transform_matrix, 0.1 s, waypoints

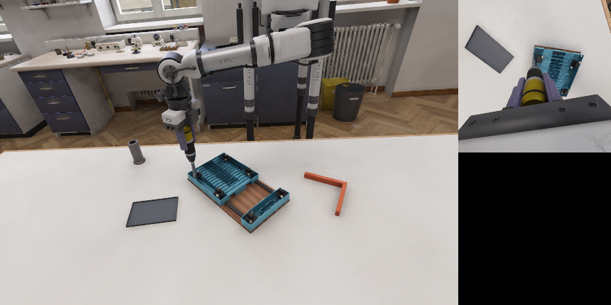R 657 -346 177, 0 -1 -100, -91 42 0, 34. Base. Camera 1264 -155 573, -81 -9 -58, -5 100 -8
matrix: -0.415 -0.910 -0.002 0.657 -0.910 0.416 -0.008 -0.346 0.008 -0.001 -1.000 0.177; gripper: 0.034
base: 0.000 0.000 0.000

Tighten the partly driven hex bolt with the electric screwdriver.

matrix: -0.415 -0.910 0.011 0.654 -0.909 0.416 0.029 -0.351 -0.031 0.002 -1.000 0.175; gripper: 0.024
